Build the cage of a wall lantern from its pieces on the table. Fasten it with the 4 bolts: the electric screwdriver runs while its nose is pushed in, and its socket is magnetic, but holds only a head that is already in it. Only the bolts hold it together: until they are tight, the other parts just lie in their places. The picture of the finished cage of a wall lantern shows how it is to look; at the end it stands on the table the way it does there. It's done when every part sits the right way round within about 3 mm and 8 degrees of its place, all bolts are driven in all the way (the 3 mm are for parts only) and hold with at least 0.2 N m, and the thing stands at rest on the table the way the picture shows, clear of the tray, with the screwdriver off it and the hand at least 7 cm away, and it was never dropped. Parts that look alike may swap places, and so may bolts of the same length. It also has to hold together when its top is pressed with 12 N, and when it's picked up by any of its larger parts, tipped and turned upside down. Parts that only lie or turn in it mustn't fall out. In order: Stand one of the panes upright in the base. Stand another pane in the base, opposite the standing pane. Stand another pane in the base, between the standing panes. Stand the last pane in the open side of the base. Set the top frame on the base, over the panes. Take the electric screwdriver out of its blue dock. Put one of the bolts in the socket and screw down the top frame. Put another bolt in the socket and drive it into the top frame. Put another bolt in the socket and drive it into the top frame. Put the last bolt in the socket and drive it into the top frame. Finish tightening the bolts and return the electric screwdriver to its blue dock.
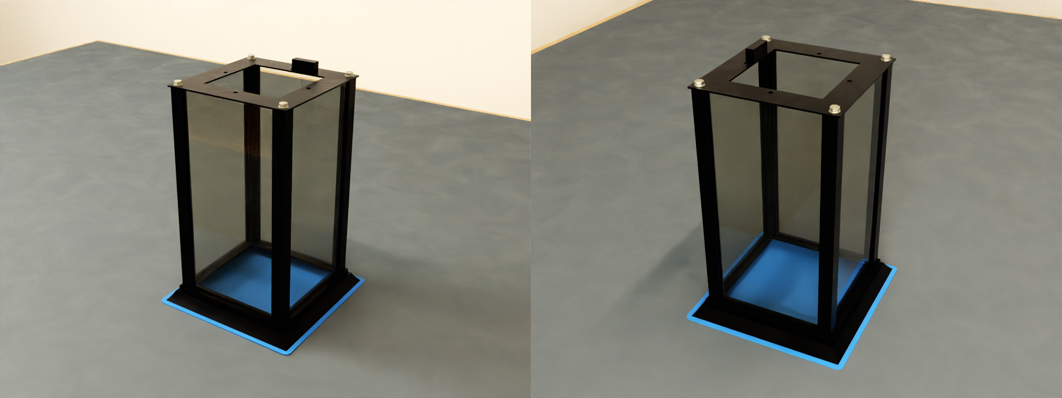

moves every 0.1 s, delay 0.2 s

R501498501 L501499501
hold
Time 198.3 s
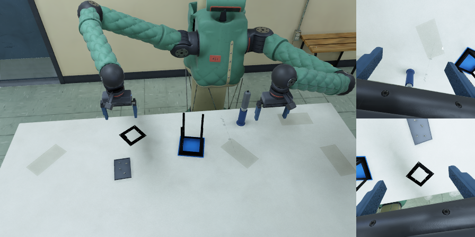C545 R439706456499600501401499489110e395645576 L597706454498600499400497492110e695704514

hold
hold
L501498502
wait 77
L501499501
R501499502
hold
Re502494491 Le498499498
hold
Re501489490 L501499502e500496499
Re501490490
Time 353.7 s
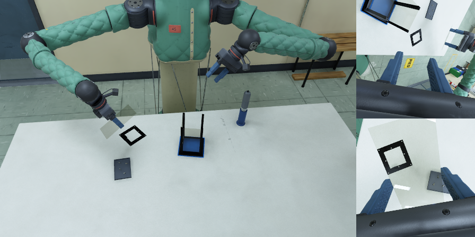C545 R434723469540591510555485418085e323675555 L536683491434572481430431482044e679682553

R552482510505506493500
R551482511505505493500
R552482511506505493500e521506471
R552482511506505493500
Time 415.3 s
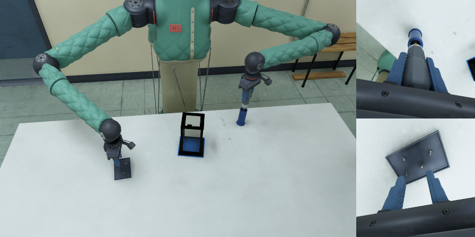C545 R431762440499600500499500400037e342688530 L587730512499600497423497436032e692678580

R501503506500511500500 L497448499500499501500
R501502504500507500500 L492450496499498502500e495485484
R500501503 L483459493498497504500
R500500502500502500500 L472468490496494507500
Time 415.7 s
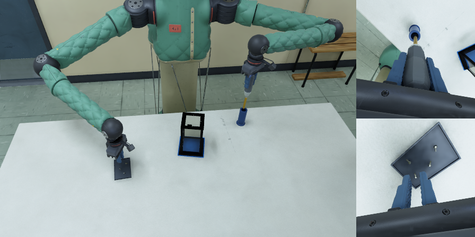C545 R432765444499600500473500404016e341690531 L586706511498600496424496435032e692671577

L464477487495492509500
L457480483495491511500e485501467
Re503503496 L455483483495491512500
L455483483495491513500e483504468
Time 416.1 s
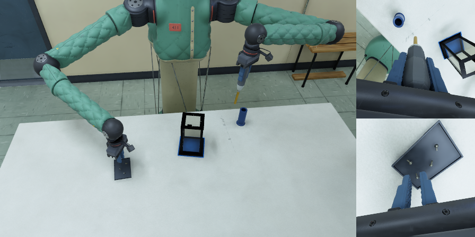C545 R432766444499600500470500405016e341690531 L573694506487599490432484429032e688668568

L455484483495491513500
L456481482495491513500
R500499502 L455484483496490514500e480507469
L455483483497491514500
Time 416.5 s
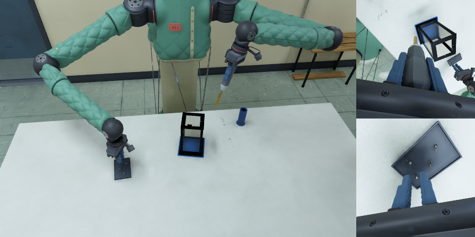C545 R432765444499600500470500405016e341689531 L553688498471594480446467422032e681668554

L455482482497491514500
L457481483497492514500
L459484485497492514500
L465485487497493512500e480508478
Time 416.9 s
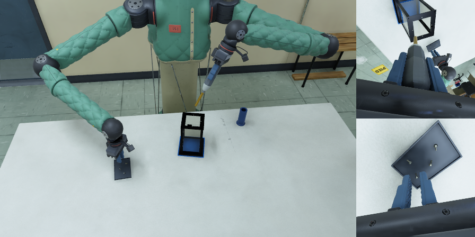C545 R432765444499600500470500405016e341690532 L534681491456586472465455418032e672670541

L472487489498495510500
L479490492499496508500
L486493495499497506500
L492494497499498504500
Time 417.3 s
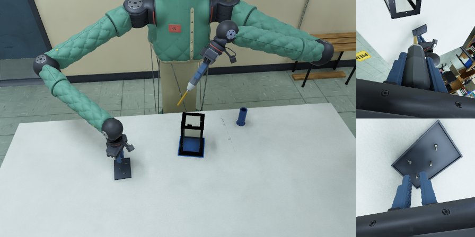C545 R432765444499600500470500405016e341690532 L519676485446577466480449417032e664673532

L497496499
L499497501
hold
hold
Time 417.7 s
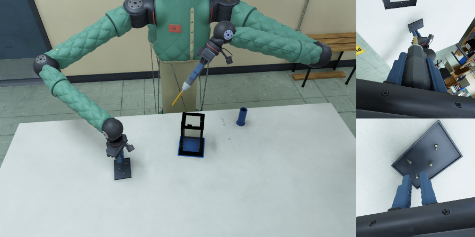C545 R432765444499600500470500405016e341690532 L516675483444574464484448416032e661674529

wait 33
R501500501499500500503
R501503501499499500500
R501508501500498500493
R501512501
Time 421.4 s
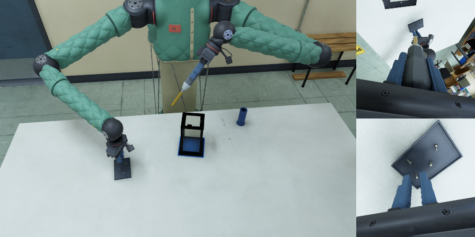C545 R432766444499600500470499405017e341690532 L516675484444574464484448416032e661674529

R501513501500499500500
R501510501
R500507502e506503494
R500505502
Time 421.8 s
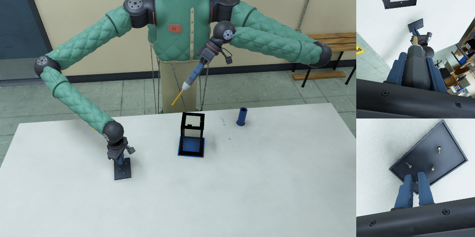C545 R432771444499600500472500404010e341692532 L516675484444574464484448416032e661674529

R501502501
R501501501
hold
L501498501
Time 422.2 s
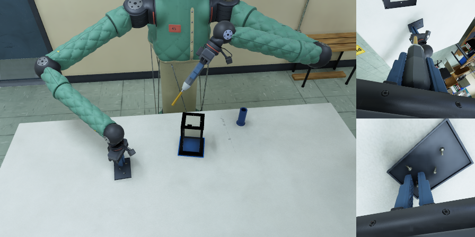C545 R432774444499600500472500404010e342693531 L516675484444574464484447416032e661674529

hold
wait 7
R501500501500500501497
hold
hold
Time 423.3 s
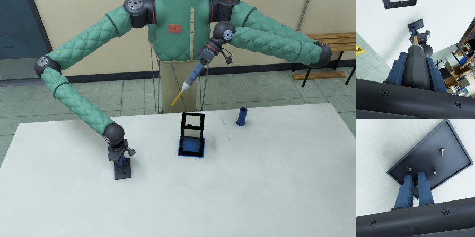C545 R432774444499600500472500404010e342693531 L516675484444574464484448416032e661674529

R501500501500500500497
hold
hold
R501498501
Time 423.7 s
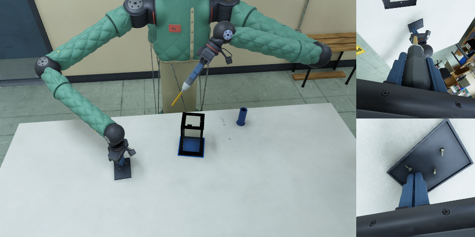C545 R432774444499600500472500404001e342693531 L515675483444574464484448416032e661674529

R501495501
R501489501499500500509
R500483501
R500483501
R500489501
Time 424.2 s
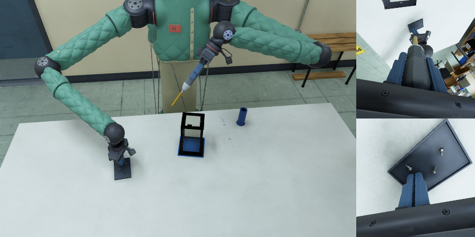C545 R432772444499600500472499404002e341692531 L516675483444574464484448416032e661674529

hold
hold
hold
hold
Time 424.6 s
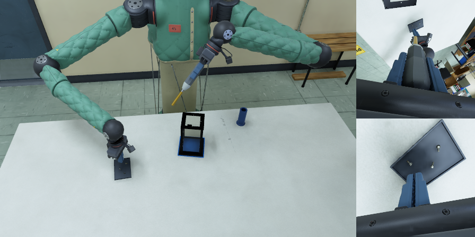C545 R432768444499600499472499404002e341691532 L516675484444574464484447416032e661674529

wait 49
R501498501500500500490
R503497502501502499500
R505495503502506498500
R508492504503513497500
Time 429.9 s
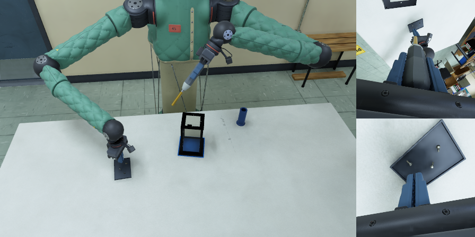C545 R432768444499600499472499404002e341691532 L516675483444574464484448416032e661674529

R512488505504519495500
R516485506506524494500
R518484507507527494500e506502494
R519483507508529494500
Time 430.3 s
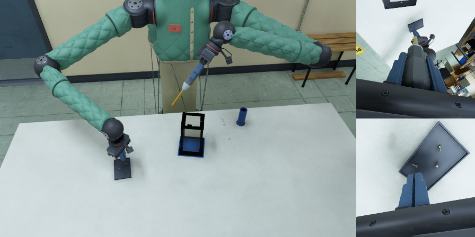C545 R435765446505600504452506413001e341691532 L516675483444574464484448416032e661674529

R519483507509529494500
R519483507510528494500
R518483507511528495500
R519483507513528495500e506502493
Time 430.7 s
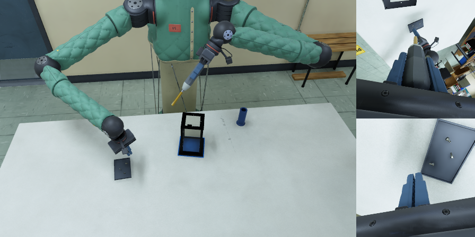C545 R443758448517598512421521443001e342692531 L516675484444574464484448416032e661674529

R519483507513528496500
R519482507514527497500
R518482508515527497500
R518482508516527498500 L499501500
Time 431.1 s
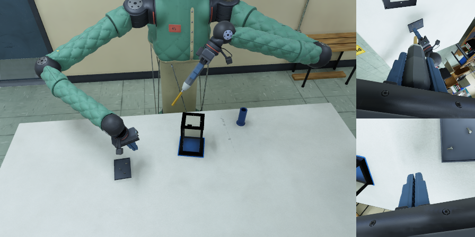C545 R450752450530593519407533484001e343692530 L516675483444574464484448416032e661674529

R517483507516526498500 L497505499499500501500
R518482507517525499500e507501492 L493510496
R518482507518525499500 L489515494
R519481506519525500500 L486520492500500501500
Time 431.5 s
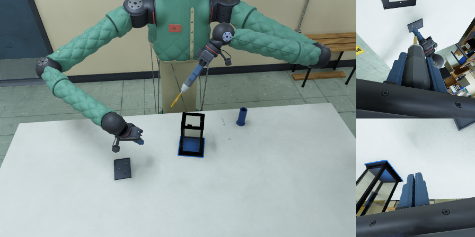C545 R457745454542587527411534529001e344693529 L514677483443574463485447417032e660675528

R518483507520524500500 L486522492500500502500
R518482507520522500500 L486520492499500502500e490516494
R518482507519521500500 L487519493
R517482507516517501500 L489515495
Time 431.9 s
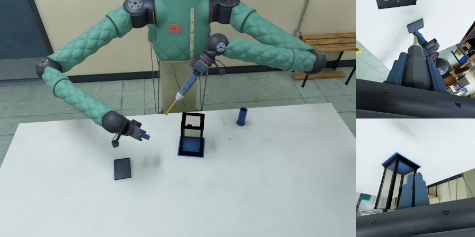C545 R464739456553578533429520567001e345692527 L508687479442573464485447417032e656681525

R514484507513513501500 L492511496
R512485506508508500500 L495506498
R510486506 L498503500
R509488505501501500500 L500500501
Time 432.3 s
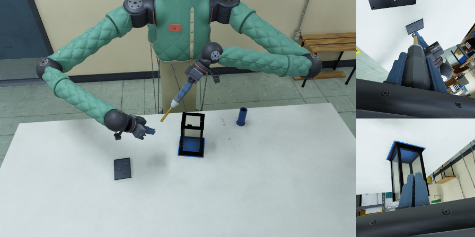C545 R471732459560571537447502585001e346692526 L503694476442573463486446417032e652685523

R508490505 L501498501
R506492504
R503495503e504498494
R502497502
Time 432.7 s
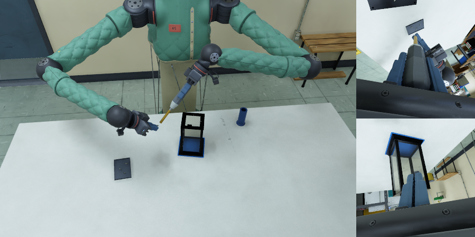C545 R474728461561570537448501585001e346691525 L503695475442573463486446417032e651686522

hold
hold
hold
hold
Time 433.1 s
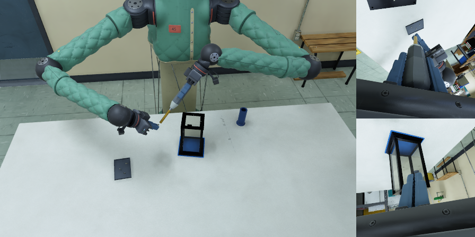C545 R475727461561570537448501585001e346690525 L503694475442573463486446417032e651687522

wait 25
R502496501
R504493501499500500500
R505492501
R504494502
R503495503
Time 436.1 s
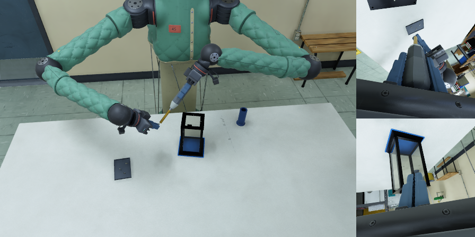C545 R475726461561570536448501585001e347689524 L503694475442573463486446417032e651687522

R503496503
hold
R503499502
R504499503
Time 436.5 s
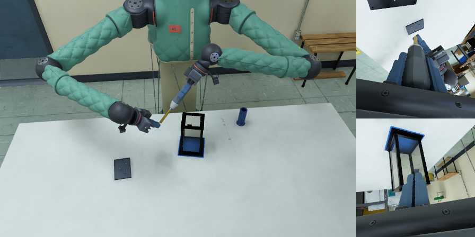C545 R476724462561570536448501585001e347689524 L503694475442573463486446417032e651687522

R504500503500500501500
R502498502498500504500 L500498501
R500496501495500508500 L499498501498501501500
R500495500493500511500 L500498501495505499500
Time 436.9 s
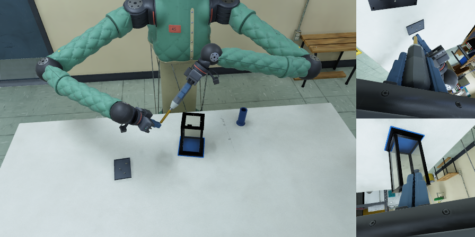C545 R477725462560571536448501585001e347689523 L503694475442573464485447417032e651686522

R500495500493500512500 L500498501491511496500
R501496501495500508500 L500498501489514495500
R500498501498500504500 L500498501488514494500e501494500
L499498501488514494500
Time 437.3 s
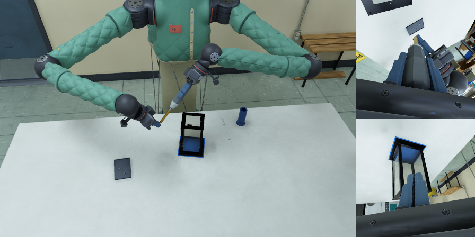C545 R476724462548583529448501585001e348684521 L503694475442572463474440424032e652686522

R501497501 L500498501489515494500
L501498501489515494500
L501498501489514494500
L501498502488514494500
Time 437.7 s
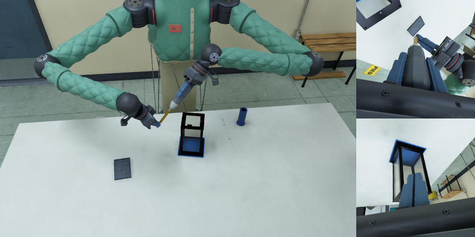C545 R476724462547584528448500585001e349683520 L502694475441572464454433442032e652682522

L500498502488514494500
L500498501489515494500
L500498501489514494500
L500498502489514494500
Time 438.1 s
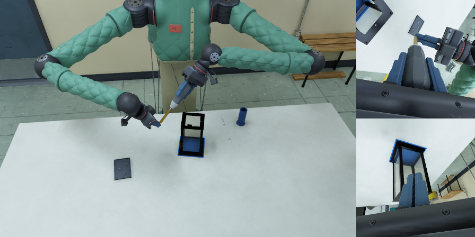C545 R476724462547584528448500585001e349683520 L502694475440571464437430466032e653680522

R501498501 L500498502489514494500
L500498502489514494500
L500498502490514494500
L500498502494509496500
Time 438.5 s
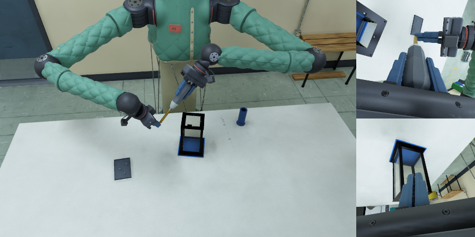C545 R476724461547584528448500585001e349683520 L502694474440571464426433492032e653677522

L501498502498504499500
L501498502
hold
hold
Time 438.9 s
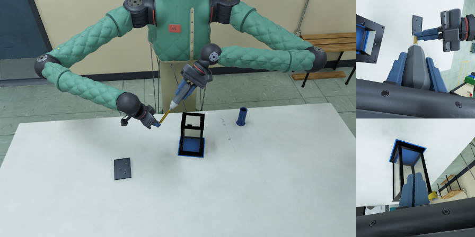C545 R476724462547584528448500585001e349683520 L502693474439571465423437505032e654676522

hold
hold
hold
hold
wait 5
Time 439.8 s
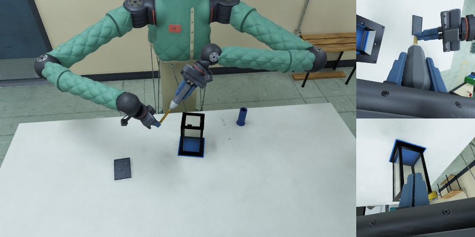C545 R476724462547584528448500585001e349683520 L502693474440571465423437505032e654676522

hold
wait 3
L501498502500501500500
hold
hold
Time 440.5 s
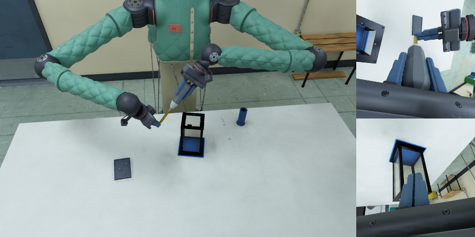C545 R476724462547584528448500585001e349683520 L502693474440571465423437505032e654676522

hold
hold
hold
hold
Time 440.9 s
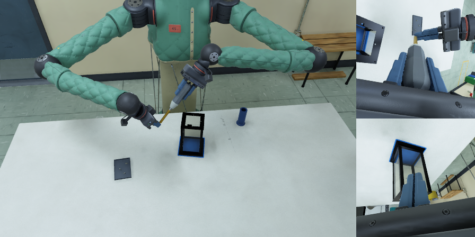C545 R476724462547584528448500585001e349683520 L502693474440571465423437505032e654676522

hold
hold
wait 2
R501499501500500500514
R501499501500500500511
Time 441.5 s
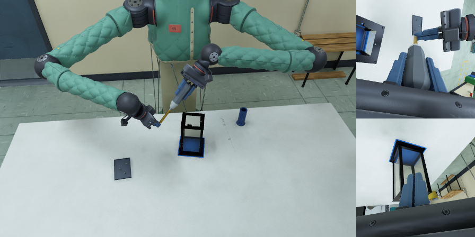C545 R476724462547584528448500585001e349683520 L502693474440571465423437505032e654676522

hold
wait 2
R500499501
R499500500
R496502498 L501496501
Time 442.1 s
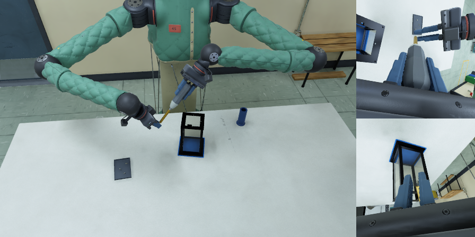C545 R476724461547584528448500585012e349683520 L502693474439572465422437505032e654676522

R493505496 L502494501500500499500e498495498
R490508495498498500500 L503489500503500496500
R487510494497496500500 L503482498506500491500
R485512492494491500500 L504478493508500486500
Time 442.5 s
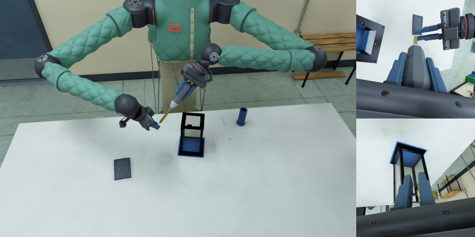C545 R474725460547584528448500585012e348684521 L502693474440572465422438505032e653675522

R483515491490485500500 L506477488510500481500
R481518489486479501500 L508479484512500480500
R479519488484475501500e503503498 L509483482512500479500
R479520487484473502500 L507490482512500479500
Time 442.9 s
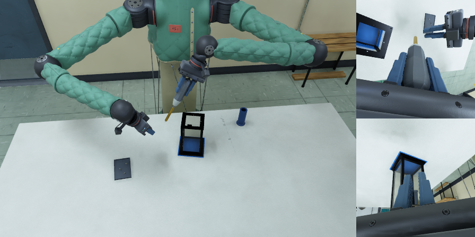C545 R468731456544586527437508577012e347685523 L504686471456586475411454499032e646661515

R480519487484473502500 L502496483511500480500
R480520488485472502500 L498502486509500484500
R479520489486472503505 L495507490506500488500
R478520489487471504500e503502497 L497507495503500493500
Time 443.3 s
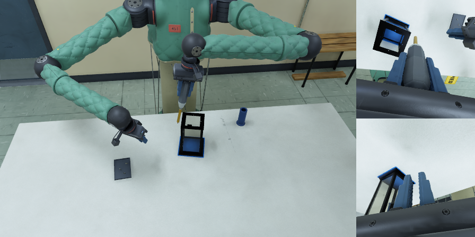C545 R459740450532592521412521543012e346686524 L506682463485599492401485493032e630647506

R478519488488471504504 L499504500501500497500
R479518487488471504500 L502501502
R479519488489471505500
R479519487490471506500
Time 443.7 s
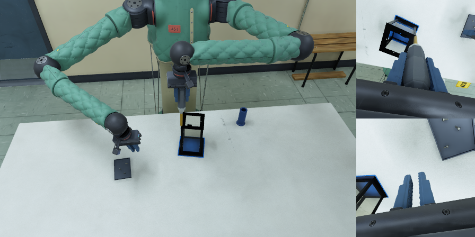C545 R449749444521597514402521499012e346687524 L504686460497600498400497492032e622646502

R479519487491471506500e506502495
R481517489493473506500
R483514490494475506500
R486512493495480505500
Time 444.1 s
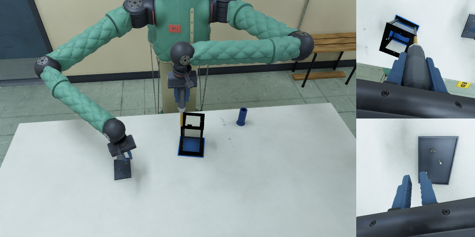C545 R440758438509599507411511455016e346688525 L504686460497600498400497492032e622646502

R489508494497485504500
R493505496498489503500
R497502498498493502500
R498501500
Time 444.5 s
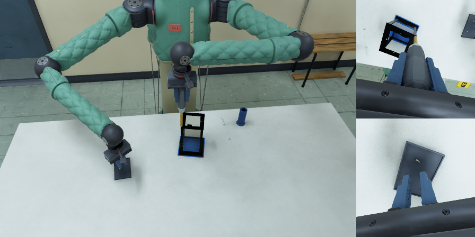C545 R434764434501600502429501430016e346688525 L504686460497600498400497492032e622646502

hold
R501498501500500500500
hold
hold
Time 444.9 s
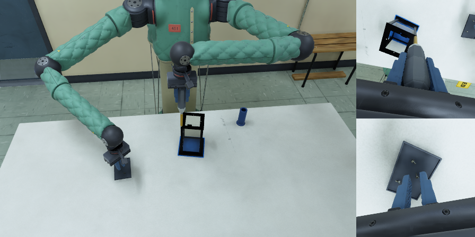C545 R433766433499600500434499425016e346688525 L504686460497600498400497492032e622646502

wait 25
L501498502
L502499503
L502500503
L502500502
hold
